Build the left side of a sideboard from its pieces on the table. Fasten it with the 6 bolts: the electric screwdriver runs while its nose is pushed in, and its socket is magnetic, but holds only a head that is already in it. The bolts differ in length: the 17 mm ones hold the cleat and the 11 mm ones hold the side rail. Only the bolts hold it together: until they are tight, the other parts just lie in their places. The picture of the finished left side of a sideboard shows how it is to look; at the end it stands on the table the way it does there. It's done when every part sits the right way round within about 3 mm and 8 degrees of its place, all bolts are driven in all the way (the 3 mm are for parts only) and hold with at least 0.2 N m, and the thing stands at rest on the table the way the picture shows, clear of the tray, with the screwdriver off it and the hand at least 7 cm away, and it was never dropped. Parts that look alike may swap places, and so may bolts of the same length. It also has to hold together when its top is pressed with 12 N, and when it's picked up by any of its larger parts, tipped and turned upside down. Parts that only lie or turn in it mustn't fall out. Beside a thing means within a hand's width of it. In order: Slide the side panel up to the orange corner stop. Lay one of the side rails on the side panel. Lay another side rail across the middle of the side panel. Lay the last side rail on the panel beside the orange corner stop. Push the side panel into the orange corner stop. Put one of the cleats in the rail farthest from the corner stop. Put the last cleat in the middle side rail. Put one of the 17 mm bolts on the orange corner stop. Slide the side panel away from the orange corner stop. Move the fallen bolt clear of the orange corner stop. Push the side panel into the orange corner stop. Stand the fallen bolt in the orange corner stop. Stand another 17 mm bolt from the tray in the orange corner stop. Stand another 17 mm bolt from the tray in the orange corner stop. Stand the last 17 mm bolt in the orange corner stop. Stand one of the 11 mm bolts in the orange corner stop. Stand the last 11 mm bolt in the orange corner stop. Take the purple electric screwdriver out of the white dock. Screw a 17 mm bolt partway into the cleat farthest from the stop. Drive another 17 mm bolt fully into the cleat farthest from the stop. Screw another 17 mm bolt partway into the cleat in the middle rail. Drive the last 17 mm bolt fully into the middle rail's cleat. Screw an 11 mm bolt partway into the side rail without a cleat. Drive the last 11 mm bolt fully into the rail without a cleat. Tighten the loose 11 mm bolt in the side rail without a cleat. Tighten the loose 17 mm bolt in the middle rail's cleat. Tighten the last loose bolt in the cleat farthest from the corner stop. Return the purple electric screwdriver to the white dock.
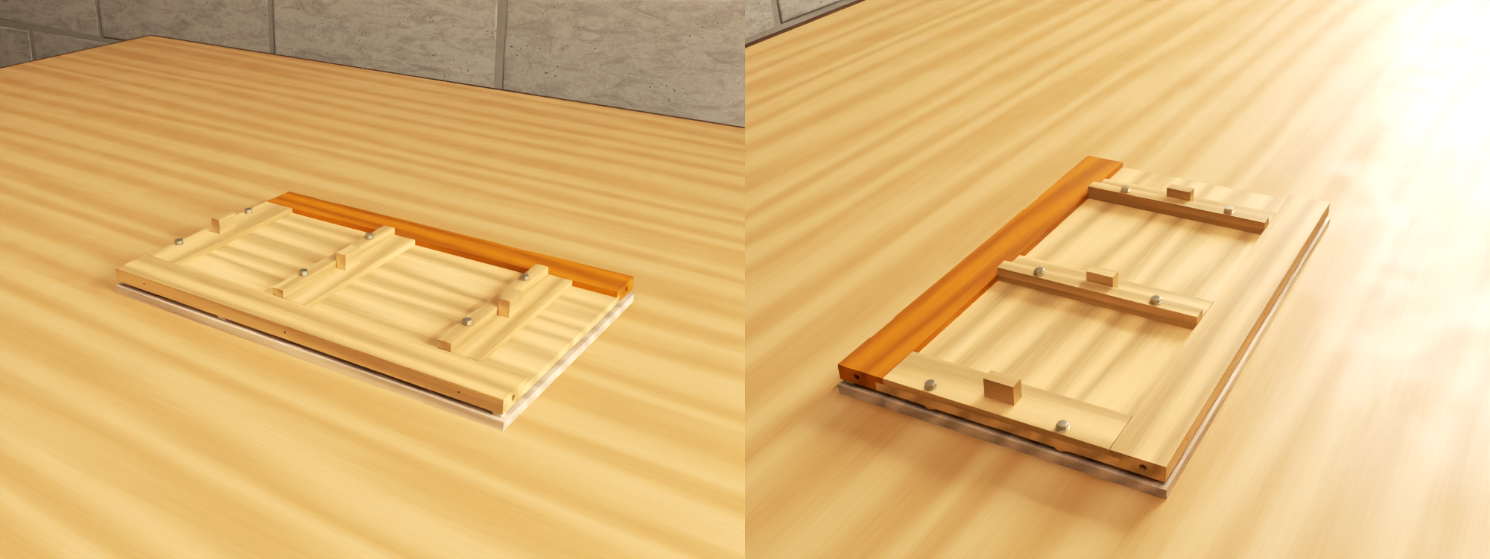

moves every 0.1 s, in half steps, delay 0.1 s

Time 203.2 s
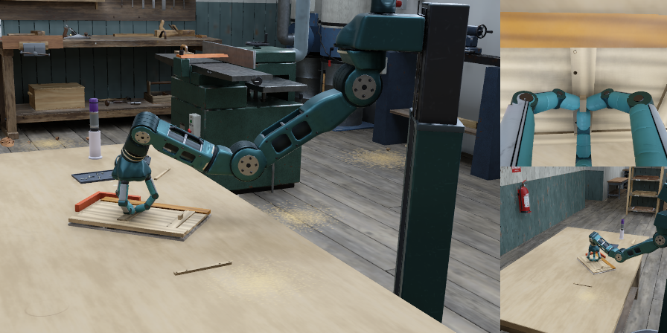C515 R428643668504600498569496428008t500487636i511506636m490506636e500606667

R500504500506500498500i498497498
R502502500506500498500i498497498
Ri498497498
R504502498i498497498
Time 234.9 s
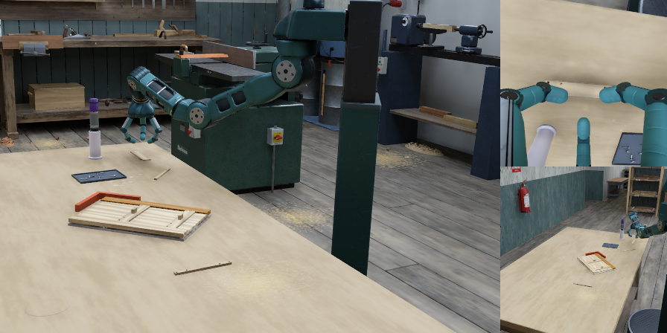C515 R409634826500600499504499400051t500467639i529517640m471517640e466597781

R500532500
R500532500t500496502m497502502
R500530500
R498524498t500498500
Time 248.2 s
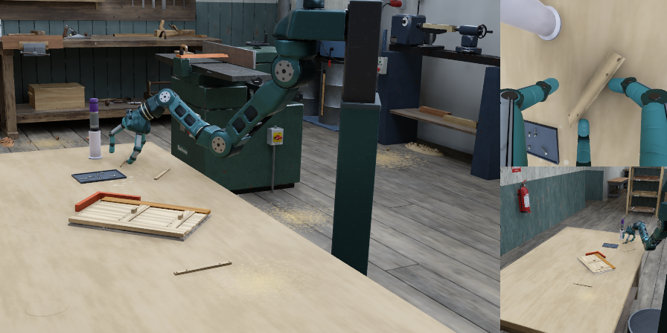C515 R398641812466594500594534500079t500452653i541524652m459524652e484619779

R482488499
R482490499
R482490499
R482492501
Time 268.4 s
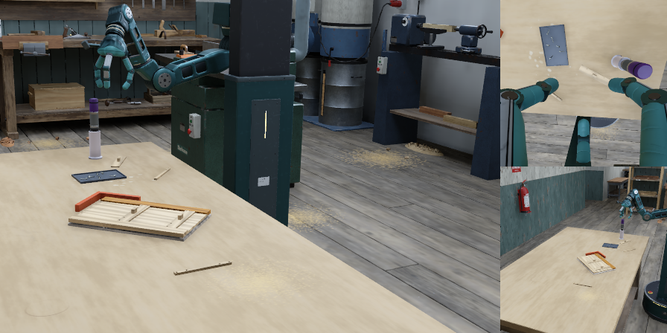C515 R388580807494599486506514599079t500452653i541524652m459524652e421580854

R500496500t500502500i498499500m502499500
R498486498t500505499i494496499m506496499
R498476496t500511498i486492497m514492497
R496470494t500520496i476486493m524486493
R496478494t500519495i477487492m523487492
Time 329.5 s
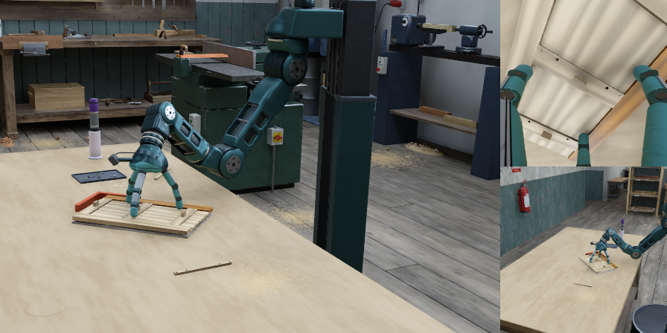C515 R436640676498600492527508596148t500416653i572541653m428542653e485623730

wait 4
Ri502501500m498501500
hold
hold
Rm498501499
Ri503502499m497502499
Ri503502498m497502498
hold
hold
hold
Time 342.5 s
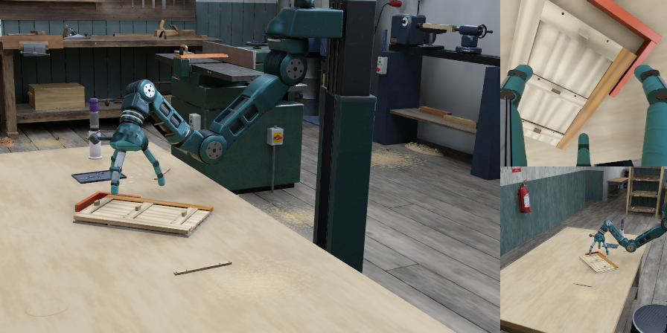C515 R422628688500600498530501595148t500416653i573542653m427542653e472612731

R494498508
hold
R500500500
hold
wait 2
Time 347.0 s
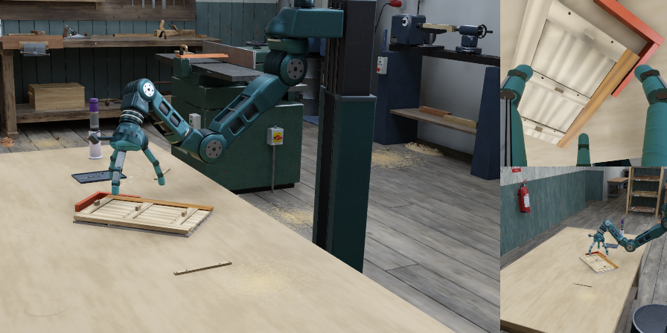C515 R425627683500600499525501597148t500416653i573542653m427542653e472611729

R545500440502486500500 B500500565
R540500456500490500500 B500500568
R525498477500494500500 B500500565
R506500496 B500500556
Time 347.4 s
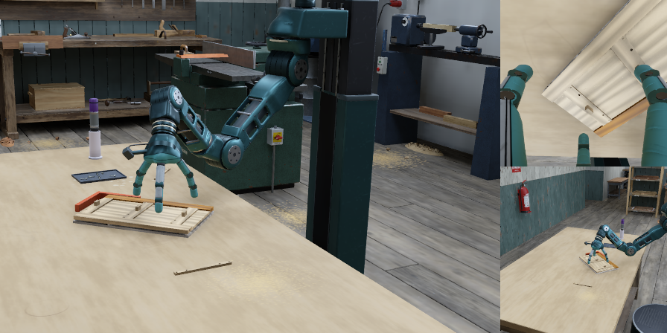C515 R452627652500600500498500600148t500416653i573542653m427542653e484611711

R483500513500504500500 B500500542
R461500530498510500500 B500500524
R446500543498514500500
R442500545500514498500
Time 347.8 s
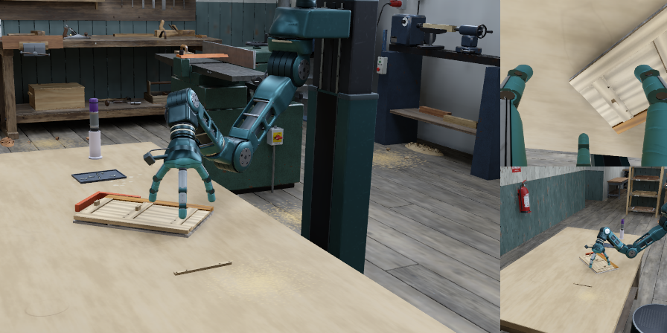C515 R461627646500600500491500600148t500416653i573542653m427542653e491611704

R454500536500510498500
R475498519500506500500
R490500508
hold
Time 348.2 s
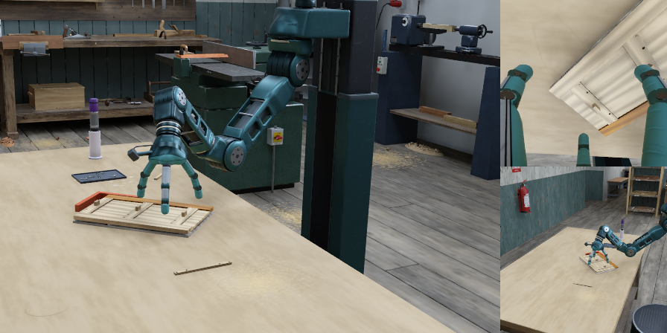C515 R452627652500600499498501600148t500416653i573542653m427542653e486611708

hold
hold
hold
hold
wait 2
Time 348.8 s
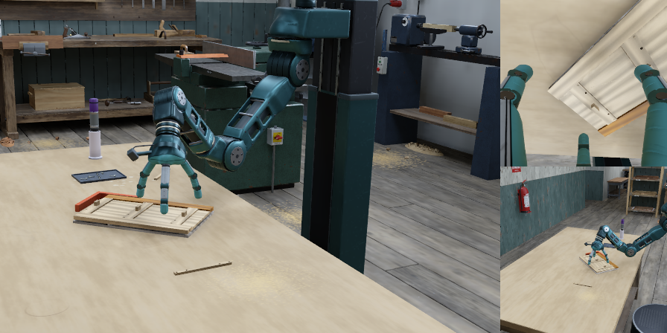C515 R452627653500600500498500600148t500416653i573542653m427542653e486611708

hold
R500502500
Re506492506
Re508484510
Re511482511
Re511484511
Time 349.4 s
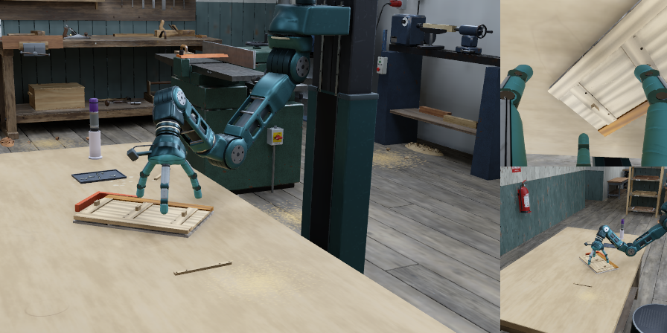C515 R452627653500600500498500600148t500416653i573542653m427542653e487609709

Re511482511
Re511478511
Re511476513
Re513472513
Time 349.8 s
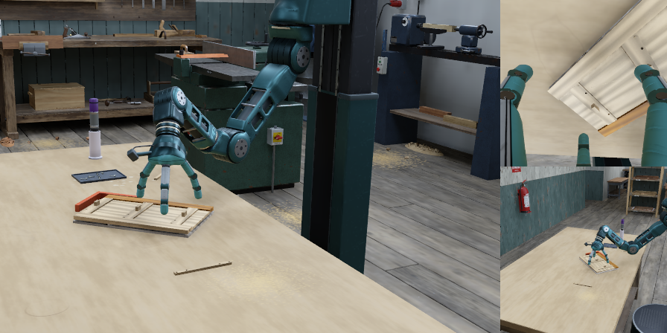C515 R452627653500600500498500600148t500416653i573542653m427542653e489605711

Re513472513
Re511470513
Re511472511
Re509472512
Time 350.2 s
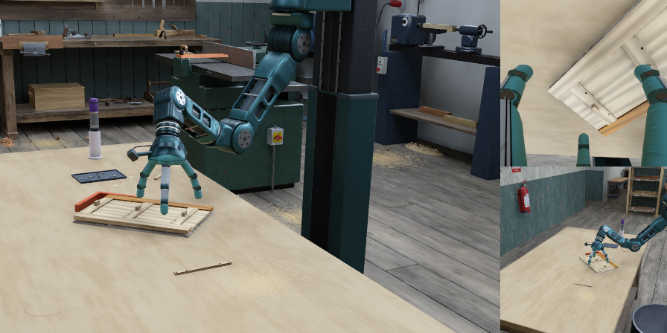C515 R452627653500600500498500600148t500416653i573542653m427542653e491599714

Re508474510
Re508474510
R500498500e506476508
hold
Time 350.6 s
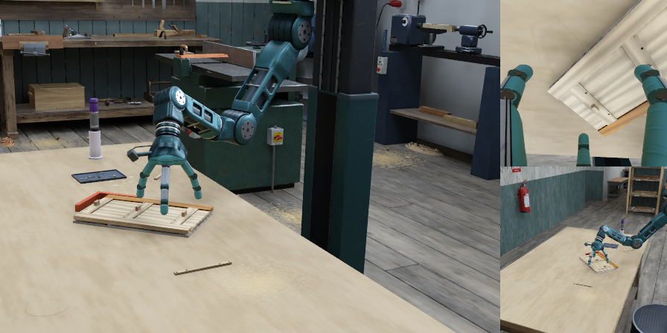C515 R452628653500600500498500600148t500416653i573542653m427542653e493594716

Re504484506
hold
hold
hold
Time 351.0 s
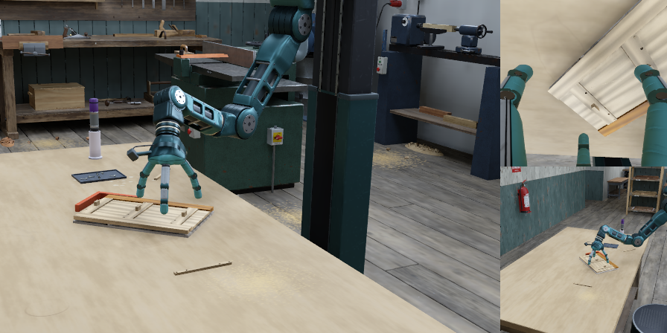C515 R452627652500600500498500600148t500416653i573542653m427542653e494590717

hold
hold
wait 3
R498498502
R496496504502496500500
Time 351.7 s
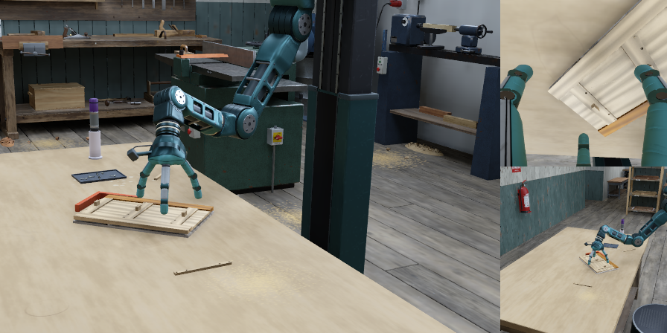C515 R452627653500600500498500600148t500416653i573542653m427542653e494590717

R490496508504492500500
R485494515506484500500
R479492521508478500500
R473488527508472500500
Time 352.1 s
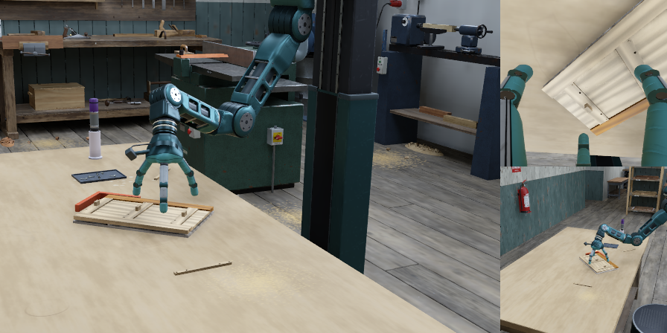C515 R450626655500600503490497599148t500416653i573542653m427542653e492589716

R469488530510468500500
R467488530508466498500
R469490530506466496500
R473492529504466496500
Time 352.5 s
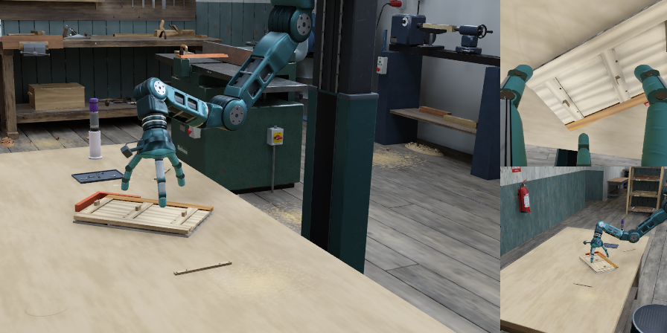C515 R443624661499600509467492594148t500416653i573542653m427542653e485584715

R473494527502466496500
R475496525500466496500
R477498525500466494500
R481500523498470494500
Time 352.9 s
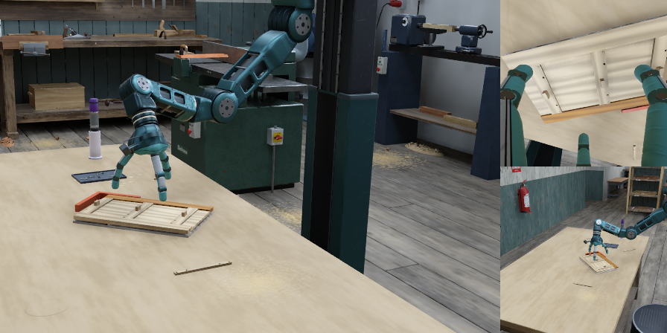C515 R438623667500600509445492583148t500416653i573542653m427542653e479579716

R483500517496474494500
R489500513498482496500
R494500508500490498500
R498500502500496500500
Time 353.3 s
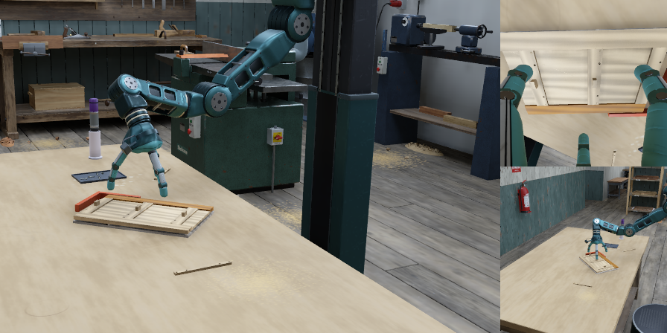C515 R435623670502600508431496573148t500416653i573542653m427542653e474575717

R498500500500498500500
hold
hold
hold
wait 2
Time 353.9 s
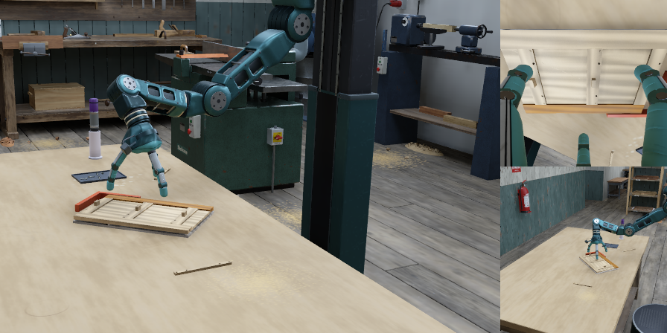C515 R434623670502600508430496572148t500416653i573542653m427542653e474575717

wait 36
R500514502
R500532502
R500552504
R500564504
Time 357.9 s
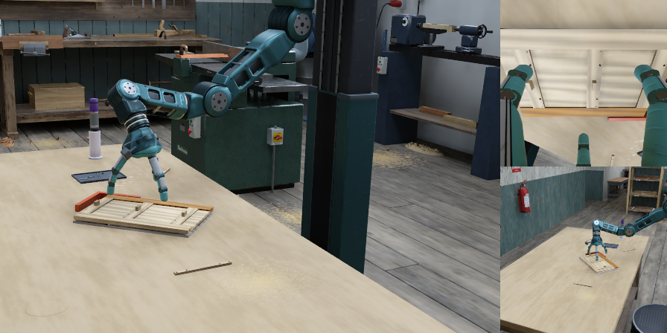C515 R434627671502600508430496572148t500416653i573542653m427542653e474575717

R500560502
R500546500
R500530496
R500516490
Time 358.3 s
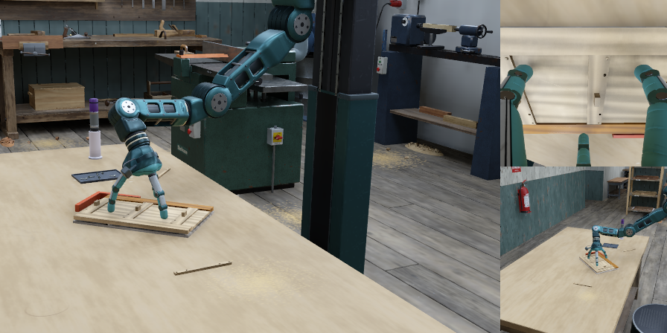C515 R434639671502600508430496572148t500416653i573542653m427542653e474576717

R497506488
R496502490
R498502492
R498500494500502500500i501500500
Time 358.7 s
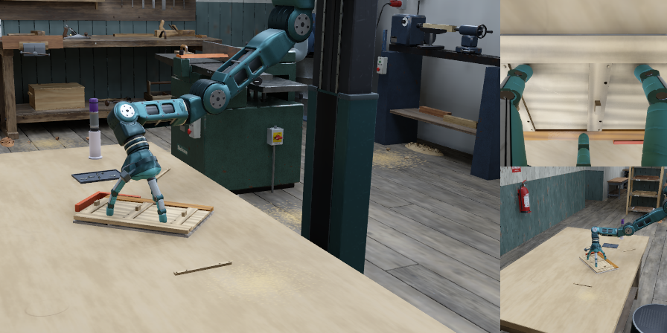C515 R434640669502600508430496572148t500416653i573542653m427542653e473573716

R500500494
hold
R498502496
R498502496t500499499
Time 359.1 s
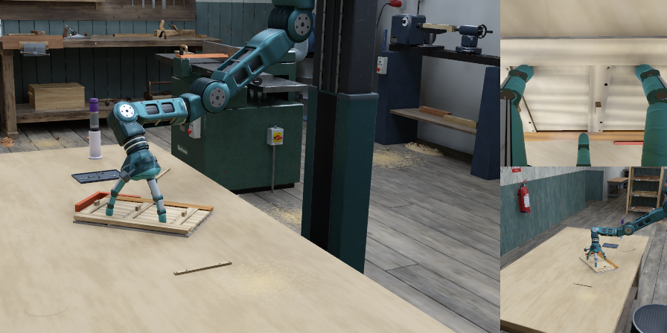C515 R434640668502600508431496572148t500417653i573542652m427542653e473572715

hold
Rt500498499
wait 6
Rt500498500
hold
hold
Rt500497499
hold
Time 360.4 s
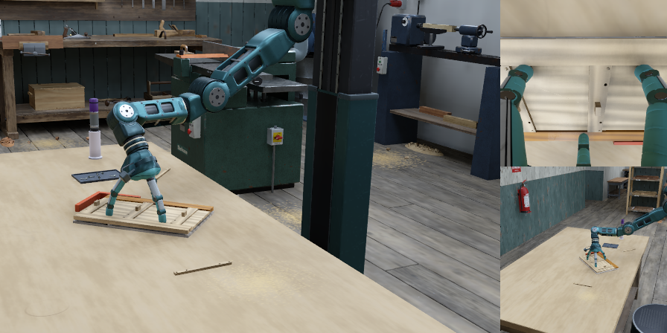C515 R434640668502600508430496572148t500416653i573542652m427542653e473572715

hold
hold
Ri500500499
hold
hold
hold
Rt500497498
hold
hold
Rt500496499i500500501
hold
hold
Ri501500500
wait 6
Rt500496498
hold
hold
hold
hold
Ri501501499
hold
hold
hold
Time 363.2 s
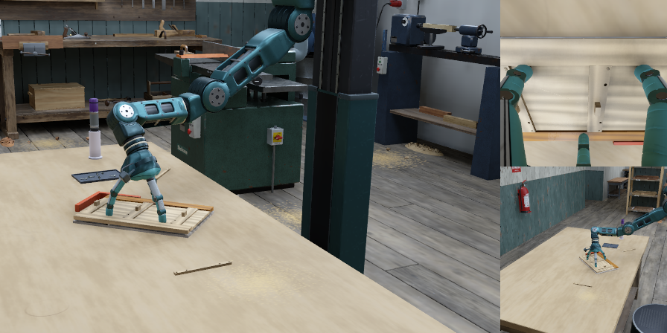C515 R434640668502600508430496572148t500416652i573542652m427542653e473572715

hold
hold
hold
Rt500496499
hold
hold
hold
hold
hold
hold
hold
Ri501501500
hold
hold
hold
Rt500495498
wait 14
Rt500496498
R500500494
hold
Rt500497499
